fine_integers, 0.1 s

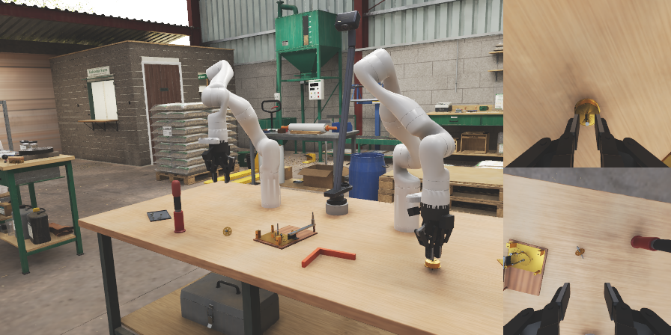R 478 -250 992, 0 0 -100, 16 -99 0, 49. L 385 517 823, 0 0 -100, -88 47 0, 22. Camera 1568 829 1297, -75 -63 -18, -64 77 -5
47795,-24981,99214,-31307,-2479,-45,4891,38484,51714,82342,16202,-26875,33,2206

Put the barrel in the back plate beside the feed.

47798,-24967,99213,-31306,-2479,-43,4892,38518,51723,82412,16204,-26898,48,32
